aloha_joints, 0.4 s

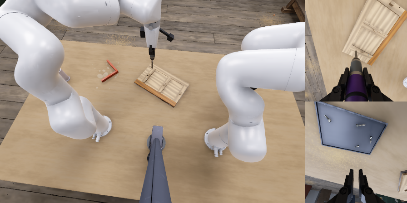R joints 83 31 -105 149 68 52 71, 431 -424 99, 27 22 -94, -61 79 1, 11. L joints 58 2 -27 115 1 63 -59, 468 78 229, 0 0 -100, -100 0 0, 29. Camera -100 7 785, 41 5 -91, 12 -99 0
[1.018, 0.037, -0.470, 2.001, 0.020, 1.107, -1.030, 0.33, 1.455, 0.542, -1.825, 2.604, 1.185, 0.911, 1.234, 0.12]

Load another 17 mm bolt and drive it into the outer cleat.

[1.018, 0.035, -0.470, 2.000, 0.020, 1.108, -1.030, 0.00, 1.537, 0.667, -1.766, 2.693, 1.400, 0.776, 1.636, 0.12]
